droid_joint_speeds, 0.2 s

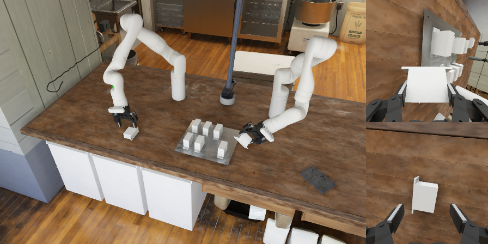R joints -31 43 -18 93 8 48 19, 529 -461 75, 0 12 -99, 12 -99 -12, 85. L joints -27 43 -16 120 -50 44 56, 421 210 85, -1 -71 -70, 6 -70 71, 65. Camera 1689 368 1190, -72 -30 -62, -36 93 -3

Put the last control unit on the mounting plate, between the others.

[-0.28, 0.17, -0.07, -0.24, -0.47, 0.30, -0.52, 0.00, 0.17, -0.02, 0.15, 0.13, -0.31, 0.07, -0.88, 0.35]
